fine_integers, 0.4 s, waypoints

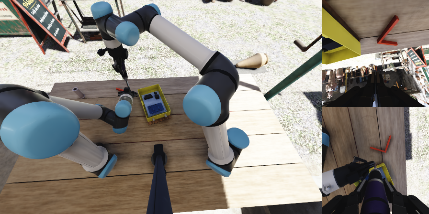R 454 184 358, 0 1 -100, 99 -15 0, 44. L 430 186 176, 83 9 -55, 0 99 16, 2. Camera -94 -4 847, 50 -3 -87, -6 -100 0
45425,18393,35793,-23787,-20461,-151,4401,43007,18604,17561,947,21611,1721,166

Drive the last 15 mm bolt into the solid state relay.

45441,18646,35822,-23810,-20496,9,3475,43039,18619,17551,22,21651,37,0
